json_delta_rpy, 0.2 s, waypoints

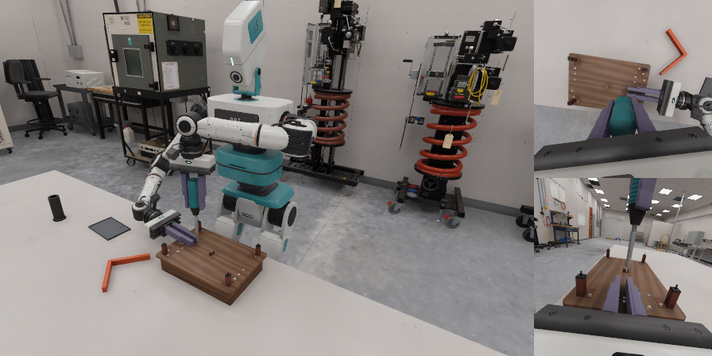R 453 26 78, 3 99 -14, 100 -3 0, 13. L 459 56 233, 0 0 -100, 26 -97 0, 37. Base. Camera 1070 628 687, -81 -42 -40, -48 88 4

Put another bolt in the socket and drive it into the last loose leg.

{"right": {"position": {"x": 0.3, "y": -22.8, "z": 5.1}, "rotation": {"roll": -0.3, "pitch": 0.0, "yaw": 0.0}}, "left": {"position": {"x": 6.6, "y": 27.0, "z": 2.0}, "rotation": {"roll": 0.1, "pitch": 0.0, "yaw": 0.0}, "grip": 0.00}}
